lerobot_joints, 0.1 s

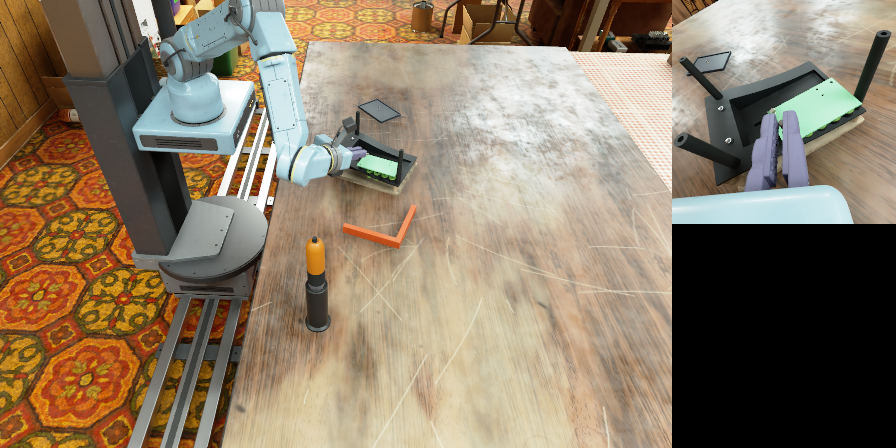R joints 39 54 -16 93 50 108 -1, 556 -291 852, 67 69 -29, 72 -70 0, 6. Torso joints 429. Base. Camera 577 -1227 1508, -6 72 -69, 100 9 0
{"j1.pos": 38.7, "j2.pos": 54.1, "j3.pos": -15.9, "j4.pos": 93.1, "j5.pos": 49.9, "j6.pos": 107.8, "j7.pos": -1.2, "grip.pos": 8, "t1.pos": 428.9, "forward.pos": 0.0, "left.pos": 0.0, "turn_left.pos": 0.0}

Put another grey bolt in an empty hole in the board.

{"j1.pos": 39.0, "j2.pos": 55.4, "j3.pos": -15.6, "j4.pos": 93.1, "j5.pos": 50.6, "j6.pos": 107.2, "j7.pos": -2.6, "grip.pos": 5, "t1.pos": 429.0, "forward.pos": 0.0, "left.pos": 0.0, "turn_left.pos": 0.0}
